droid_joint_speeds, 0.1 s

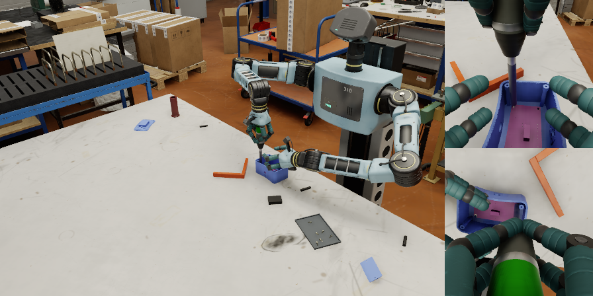R joints 100 47 -90 114 -81 94 -33, 417 -150 157, -2 -1 -100, 17 -99 0, 0, tips 21 -3 125, 19 8 128, -19 8 128, -19 -13 130. L joints 63 39 -91 111 -66 13 -143, 404 -106 93, 9 -95 -29, -100 -9 0, 54, tips 19 35 118, 19 -35 118, -19 -35 118, -19 35 118. Torso joints 593. Base. Camera 1330 863 929, -50 -70 -51, -79 61 -6

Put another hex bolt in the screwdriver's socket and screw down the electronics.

[-0.02, 0.00, -0.01, 0.03, -0.02, -0.02, 0.03, 1.00, 0.000, 0.000, 0.000, 0.000, 0.000, 0.000, 0.000, 0.000, 0.000, 0.000, 0.000, 0.000, 0.00, 0.00, 0.00, 0.00, 0.00, 0.00, 0.00, 0.52, 0.000, 0.000, 0.000, 0.000, 0.000, 0.000, 0.000, 0.000, 0.000, 0.000, 0.000, 0.000, 0.000, 0.000, 0.000, 0.00]
